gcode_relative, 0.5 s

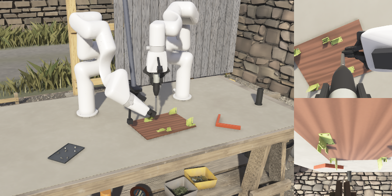R 430 -85 107, 0 81 -58, -100 1 0, 2. L 429 -60 281, 0 0 -100, -30 -95 0, 34. Camera 1772 -748 765, -84 40 -36, 43 91 1

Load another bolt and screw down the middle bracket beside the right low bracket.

T1 G91 G1 X0.4 Y-1.8 Z0.4 A0.0 B0.0 C0.0 S16.0
T2 G91 G1 X0.0 Y0.0 Z0.0 A0.0 B0.0 C0.0 S19.9
